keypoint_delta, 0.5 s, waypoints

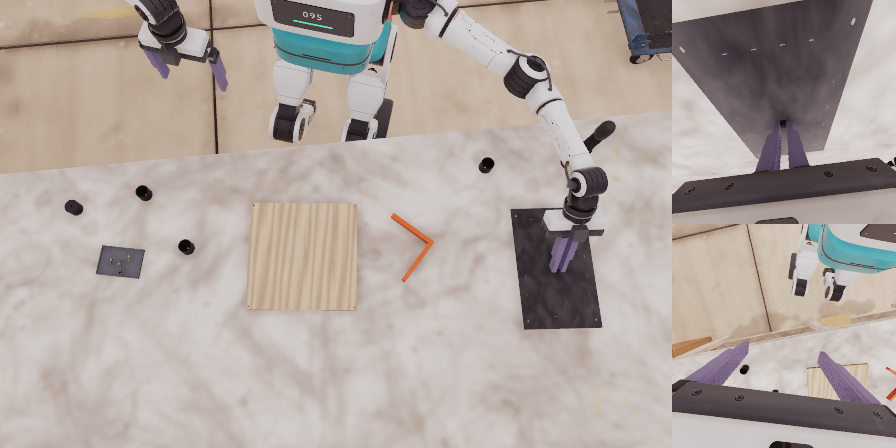R -327 1072 636, 0 100 0, 97 0 -24, 128. L 547 1311 250, 1 83 -55, 100 0 3, 11. Base. Camera 1375, -1 96 26, 100 1 0

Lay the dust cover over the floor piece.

R500500500 L394472512496499501505499501 B500500500
